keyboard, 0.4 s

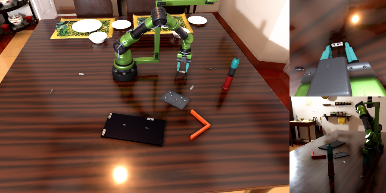R 256 851 1128, -3 99 -12, -97 0 24, 46. Camera 865, 0 70 71, 100 0 0

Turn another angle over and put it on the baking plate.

> x24
